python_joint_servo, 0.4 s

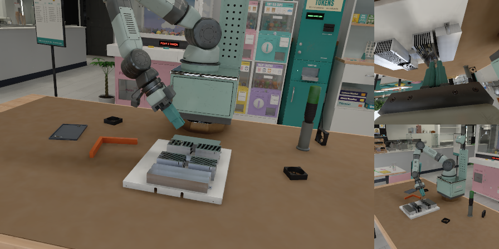R joints 59 57 41 128 4 24 -121, 327 -33 116, -1 64 -77, -100 -1 1, 6. Camera 1210 152 428, -93 -17 -33, -20 98 7
arm.servo_j([1.028, 0.991, 0.711, 2.230, 0.064, 0.426, -2.114])
arm.gripper.move(0.006)

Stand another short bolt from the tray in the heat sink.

arm.servo_j([0.941, 1.052, 0.708, 2.228, 0.079, 0.320, -2.070])
arm.gripper.move(0.005)
